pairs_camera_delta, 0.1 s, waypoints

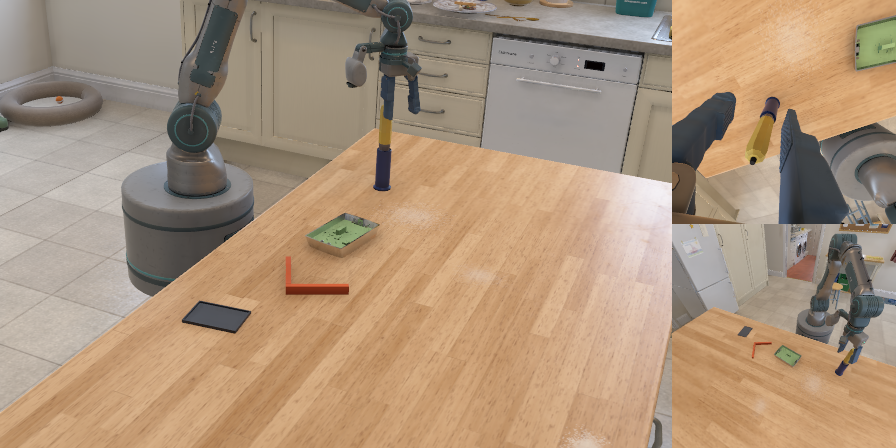R 136 -276 2124, -3 89 45, -91 17 -39, 58. Base. Camera 914, 3 -90 -44

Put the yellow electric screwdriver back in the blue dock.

position x=+3 y=-2 z=-8 rotation rx=-0.6 ry=+0.0 rz=+0.1 | base forward=+0 left=+1 turn_left=+0.0
